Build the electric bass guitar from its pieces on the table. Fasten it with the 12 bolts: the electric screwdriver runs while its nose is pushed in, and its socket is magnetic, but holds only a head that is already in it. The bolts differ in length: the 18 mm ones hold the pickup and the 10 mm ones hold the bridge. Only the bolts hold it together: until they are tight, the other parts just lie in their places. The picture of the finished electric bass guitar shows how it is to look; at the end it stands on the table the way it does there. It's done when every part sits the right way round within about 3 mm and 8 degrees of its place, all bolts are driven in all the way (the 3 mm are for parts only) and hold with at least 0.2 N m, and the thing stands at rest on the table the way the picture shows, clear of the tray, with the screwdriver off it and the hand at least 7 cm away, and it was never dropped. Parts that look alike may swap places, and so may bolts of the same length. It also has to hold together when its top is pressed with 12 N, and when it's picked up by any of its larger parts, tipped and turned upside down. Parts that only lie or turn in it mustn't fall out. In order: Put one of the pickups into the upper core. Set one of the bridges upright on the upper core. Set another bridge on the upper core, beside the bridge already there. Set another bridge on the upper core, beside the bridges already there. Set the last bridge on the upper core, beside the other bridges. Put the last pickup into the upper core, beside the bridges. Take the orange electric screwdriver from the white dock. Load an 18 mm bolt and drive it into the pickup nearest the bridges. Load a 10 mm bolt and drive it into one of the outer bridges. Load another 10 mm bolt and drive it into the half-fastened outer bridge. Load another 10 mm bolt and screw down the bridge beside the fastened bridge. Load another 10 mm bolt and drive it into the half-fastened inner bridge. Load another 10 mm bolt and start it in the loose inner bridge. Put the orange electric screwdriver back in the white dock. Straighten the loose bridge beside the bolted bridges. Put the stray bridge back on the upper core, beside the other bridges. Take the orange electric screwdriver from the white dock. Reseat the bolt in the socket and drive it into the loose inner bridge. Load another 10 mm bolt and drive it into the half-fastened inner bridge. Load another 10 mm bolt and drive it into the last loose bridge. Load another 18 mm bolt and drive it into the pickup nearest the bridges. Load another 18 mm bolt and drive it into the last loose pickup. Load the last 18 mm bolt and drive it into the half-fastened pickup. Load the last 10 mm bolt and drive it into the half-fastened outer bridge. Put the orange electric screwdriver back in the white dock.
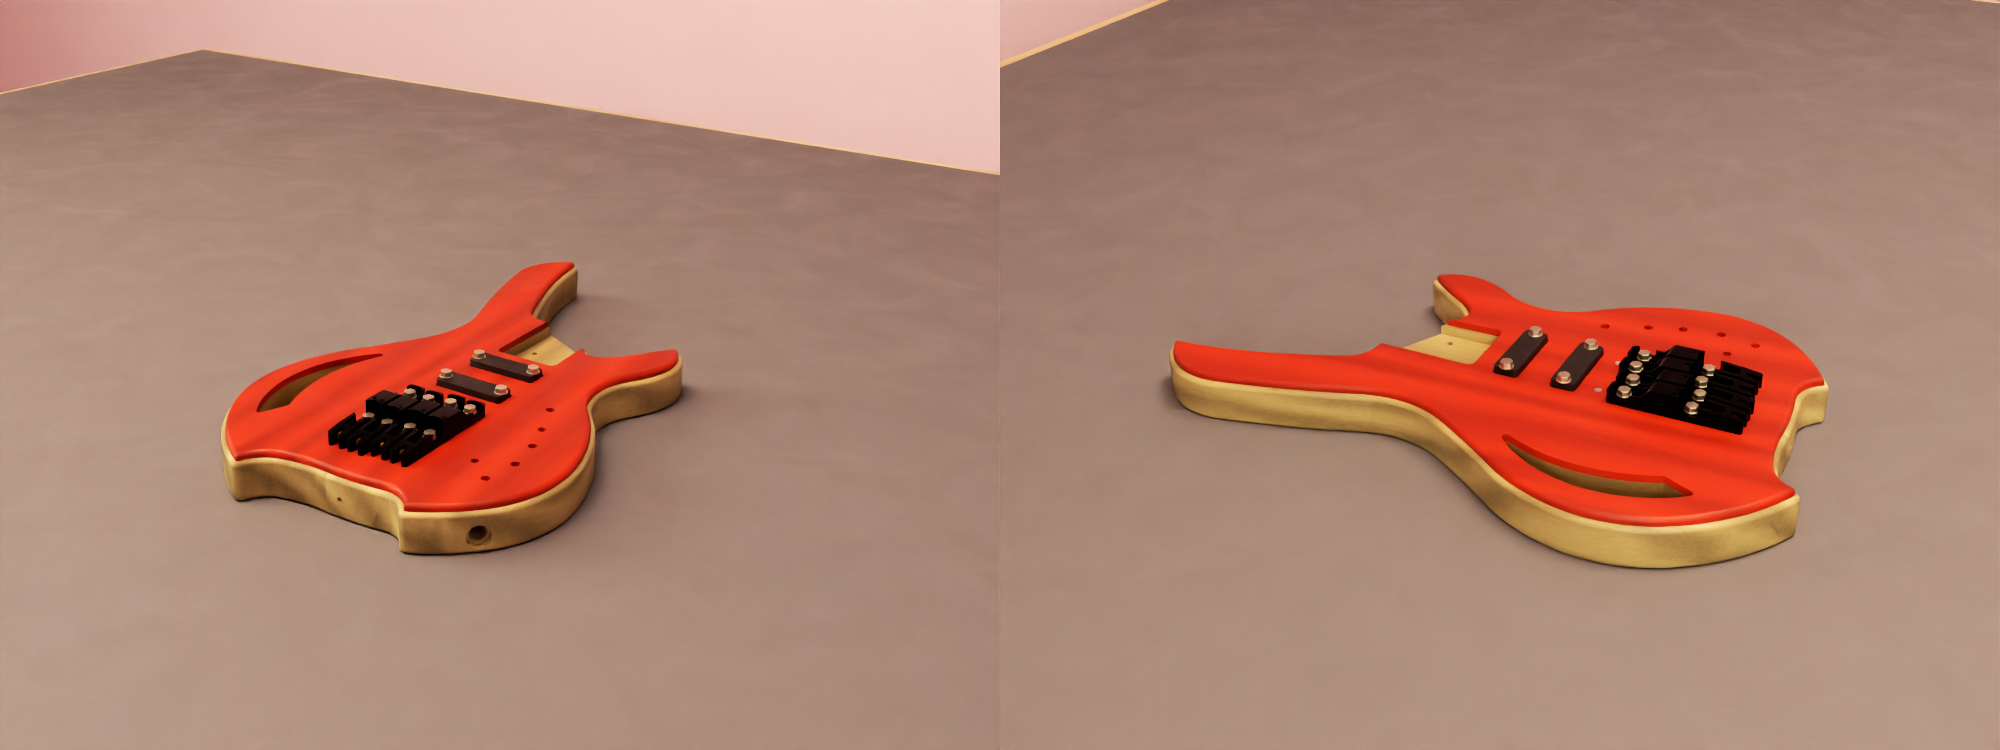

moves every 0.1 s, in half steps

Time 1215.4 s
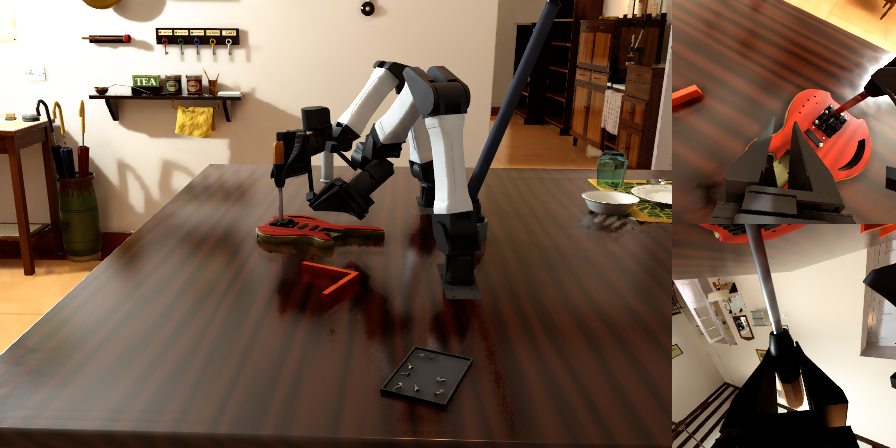C517 R467595643450507414587501450029 L489611625429566476468500595024

R509546501505500489500
R511560505508502481500
R513570509510502478500
R513574509511502474500
R515578510512504472500
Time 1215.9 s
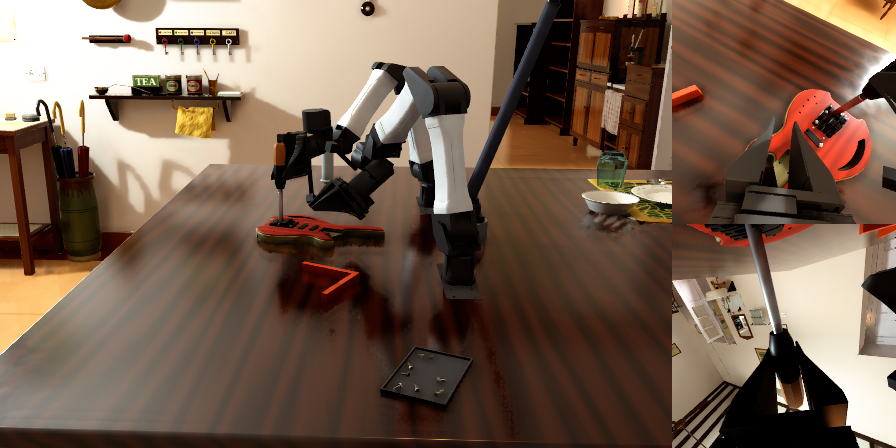C517 R467597643451506413587501451029 L489611625429566476468500595024

hold
hold
hold
hold
R514574507
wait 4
R514568507
R512558508514502476500
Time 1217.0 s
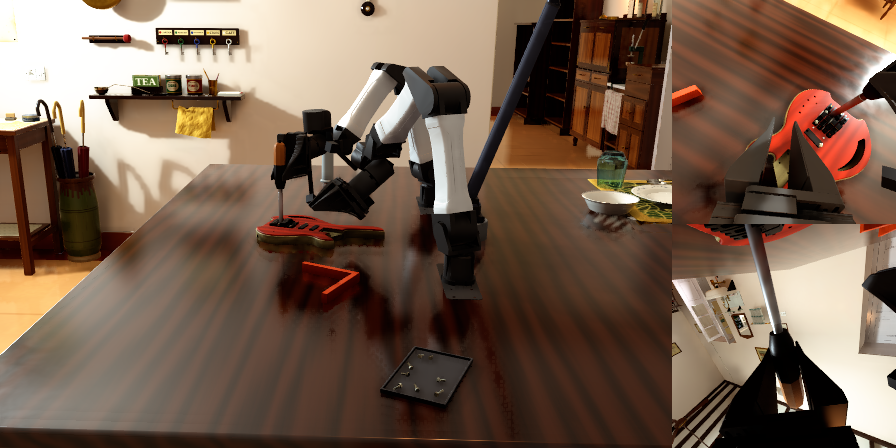C517 R467597643451506413587501451029 L489611625429566476468500595024

R508542506511502481500
R503520502508502488500
R500502500505502496500
R498492499503502499500
R497490498502502501500
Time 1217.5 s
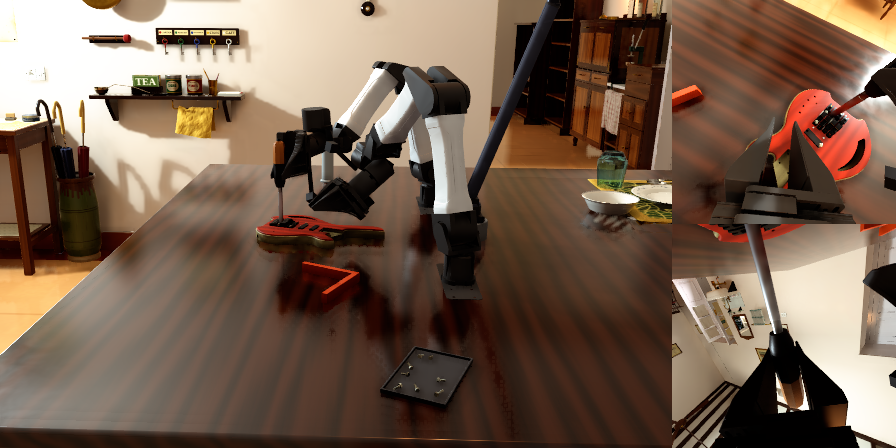C517 R467595643450506413587501450029 L489611625429566476468500595024

R498492499
hold
hold
hold
hold
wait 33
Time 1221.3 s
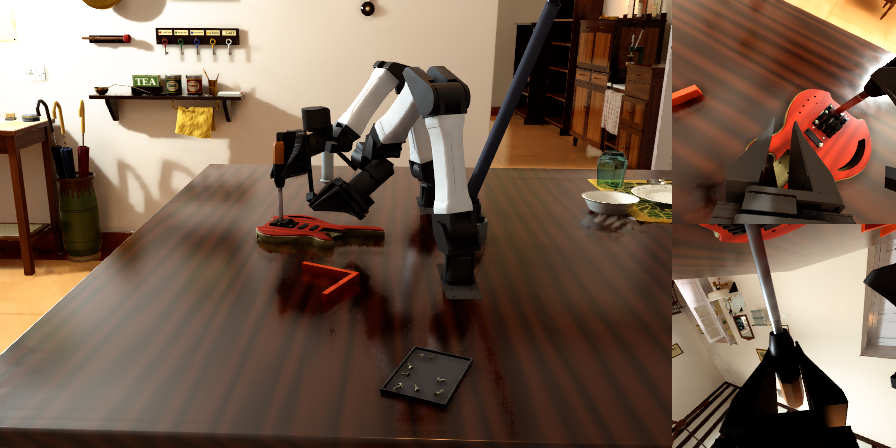C517 R467595642450506414587501450029 L489611625429566476468500595024

hold
hold
hold
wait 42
R498494499499500502500 L501500491506492499486
R498490499498500503500 L507504473516478499500
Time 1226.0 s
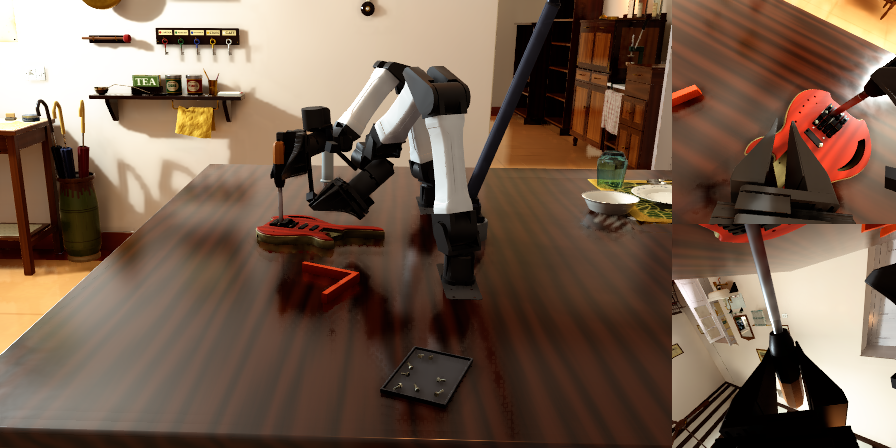C517 R467595643450507414586501450029 L489611625429566476468499595010

R496480499497500508500 L512508448530456499500
R494468498494498513500 L521512417543430501500
R493456495493498517500 L526514396554410503500
R495450494492496519500 L530516382559396507500
R496448492492494519500 L535518376559390509500
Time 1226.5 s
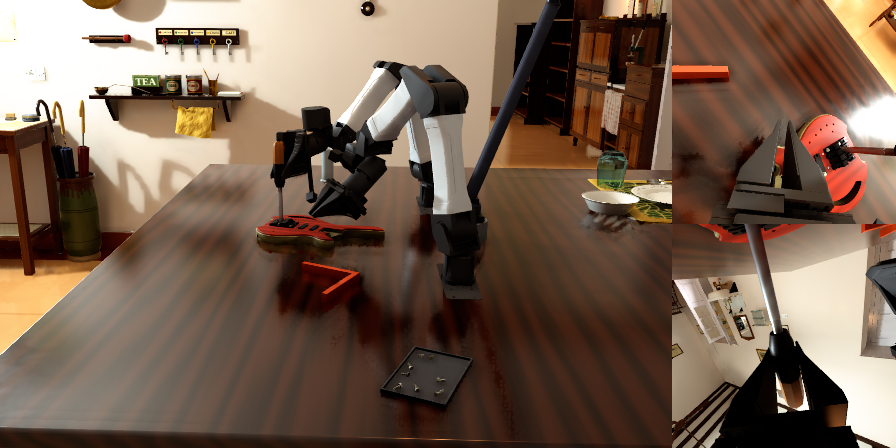C517 R467594643450506414586502450029 L490612611439571466434477571010

R497450493493492517500 L538518375559388514500
R498450492493490517500 L541518378557386515500
R499450494494488515500 L543516381555386519500
R499456494 L545518385552386519500
R497460498 L547518389550388520500
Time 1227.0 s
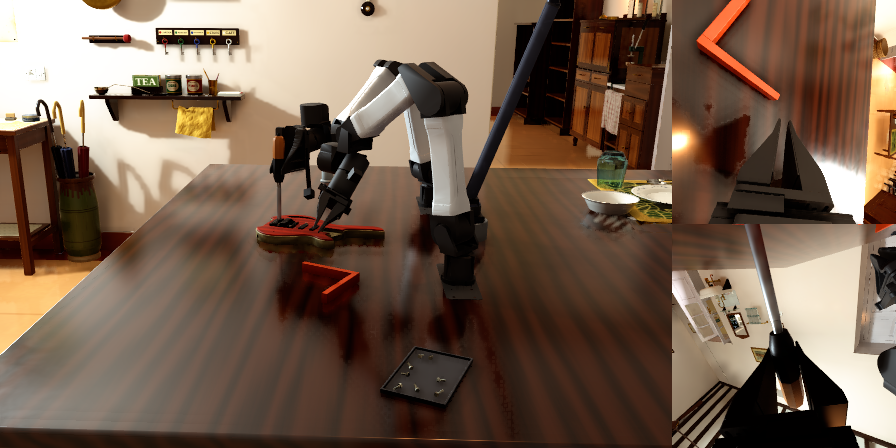C517 R466591642453504412588503453029 L494614590456578456411457513010

R498468499496494512500 L546520395547388523500
L547518401545388524500
L545518407543388525500
L544514409539388527500
L545514410537388528500
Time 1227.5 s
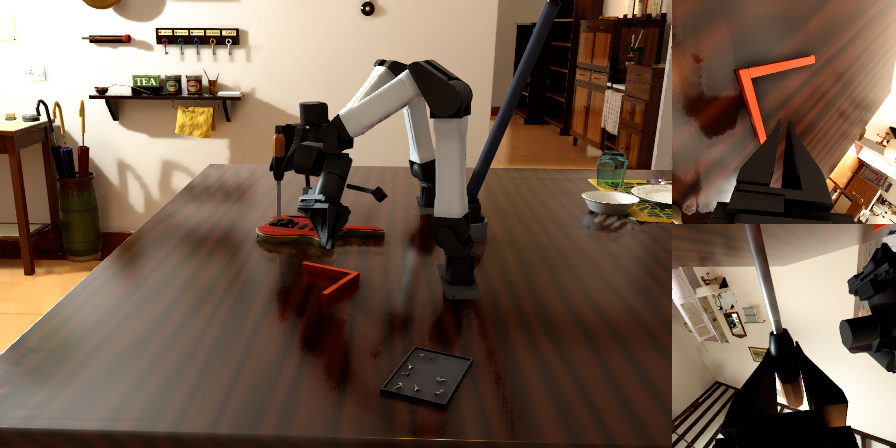C517 R466590642454503411589504455029 L501616567477585453438450440010

L543514410536388529500
L539512412533388530500
L534510416533388533500
L530510418530386533500
L529512420528386534500
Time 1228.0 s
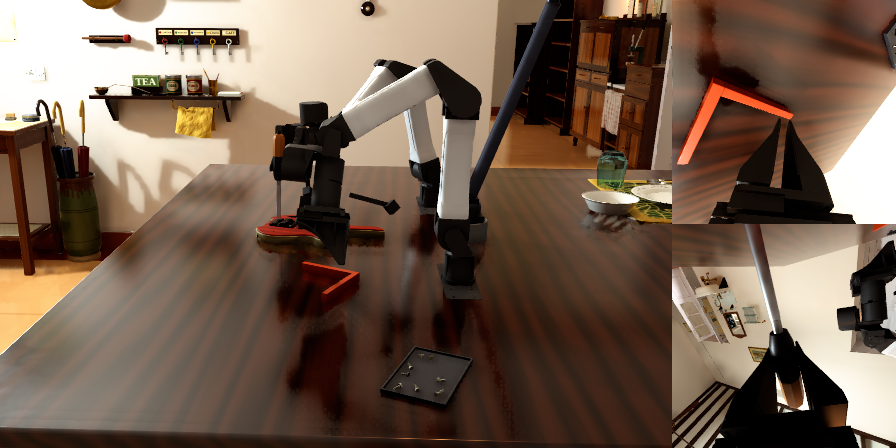C517 R466590642455503411589504455029 L508617547493590457501457410010

L527514422526386533500
L529514420524384532500
L530512418523384530500
L528510417521384529500
L525508418518384530500
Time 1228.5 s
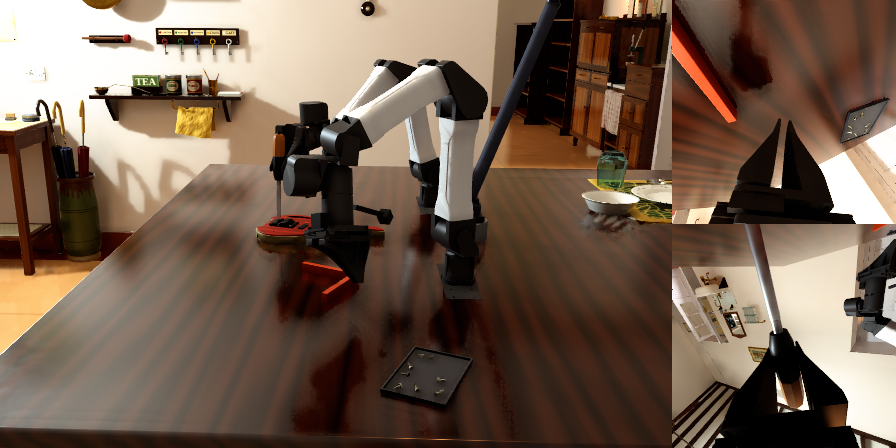C517 R466590642455503411589504455029 L515619529504594467567473431010

L525506418517382529500
L525504418515382527500
L528504417516380526500
L528504417515380525500
L529502416515378525500
